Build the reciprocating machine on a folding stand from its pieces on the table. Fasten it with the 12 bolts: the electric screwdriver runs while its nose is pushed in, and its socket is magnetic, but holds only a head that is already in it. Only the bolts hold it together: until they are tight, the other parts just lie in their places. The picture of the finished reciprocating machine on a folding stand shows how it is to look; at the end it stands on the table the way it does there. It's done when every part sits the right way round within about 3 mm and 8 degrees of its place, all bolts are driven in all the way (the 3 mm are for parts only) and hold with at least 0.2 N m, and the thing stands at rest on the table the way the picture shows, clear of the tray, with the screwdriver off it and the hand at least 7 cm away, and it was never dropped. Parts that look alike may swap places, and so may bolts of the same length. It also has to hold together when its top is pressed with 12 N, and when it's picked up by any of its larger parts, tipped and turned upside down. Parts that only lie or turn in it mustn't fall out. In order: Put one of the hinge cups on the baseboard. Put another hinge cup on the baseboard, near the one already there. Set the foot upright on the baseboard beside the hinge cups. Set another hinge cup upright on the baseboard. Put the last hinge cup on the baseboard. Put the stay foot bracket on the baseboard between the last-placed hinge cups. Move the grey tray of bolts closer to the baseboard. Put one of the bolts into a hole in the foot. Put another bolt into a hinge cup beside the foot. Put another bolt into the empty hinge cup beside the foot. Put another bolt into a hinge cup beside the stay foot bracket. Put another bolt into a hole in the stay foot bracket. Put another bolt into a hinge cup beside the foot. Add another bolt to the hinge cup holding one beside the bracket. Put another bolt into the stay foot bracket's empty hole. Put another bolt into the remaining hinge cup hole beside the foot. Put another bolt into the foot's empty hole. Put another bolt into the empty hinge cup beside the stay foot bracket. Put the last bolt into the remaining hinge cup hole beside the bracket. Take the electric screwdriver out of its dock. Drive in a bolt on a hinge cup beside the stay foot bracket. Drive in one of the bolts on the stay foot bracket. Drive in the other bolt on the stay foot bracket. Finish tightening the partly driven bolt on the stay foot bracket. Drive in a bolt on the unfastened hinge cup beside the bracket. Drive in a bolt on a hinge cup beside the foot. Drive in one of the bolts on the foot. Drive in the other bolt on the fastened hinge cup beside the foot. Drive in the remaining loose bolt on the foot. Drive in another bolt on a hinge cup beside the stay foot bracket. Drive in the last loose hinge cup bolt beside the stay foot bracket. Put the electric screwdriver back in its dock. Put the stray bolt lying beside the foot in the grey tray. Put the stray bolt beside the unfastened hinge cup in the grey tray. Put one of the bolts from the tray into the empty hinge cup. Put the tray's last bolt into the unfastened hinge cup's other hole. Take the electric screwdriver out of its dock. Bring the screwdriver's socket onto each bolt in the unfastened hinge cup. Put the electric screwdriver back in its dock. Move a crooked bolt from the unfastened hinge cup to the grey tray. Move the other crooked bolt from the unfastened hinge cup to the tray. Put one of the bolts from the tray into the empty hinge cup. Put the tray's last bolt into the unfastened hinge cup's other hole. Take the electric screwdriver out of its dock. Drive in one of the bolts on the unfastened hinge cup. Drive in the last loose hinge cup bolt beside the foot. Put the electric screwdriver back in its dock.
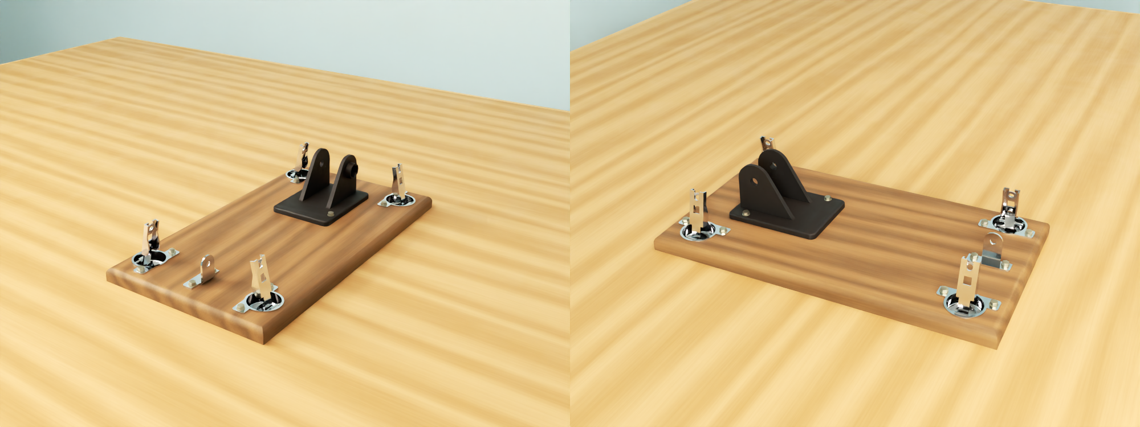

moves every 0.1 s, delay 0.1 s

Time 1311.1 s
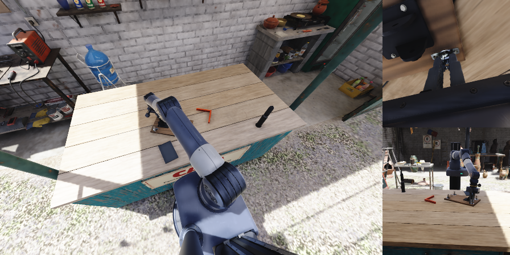C556 R431704412504598517402500518013e473605341

hold
hold
hold
hold
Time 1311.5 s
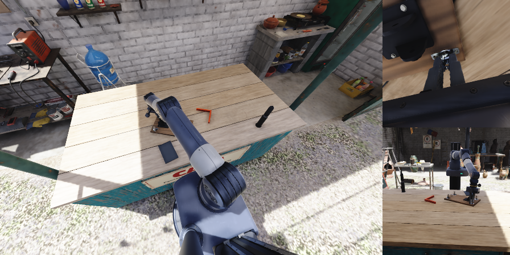C556 R431704412504598517402500518013e473605342

R501499499
R501500499
hold
hold
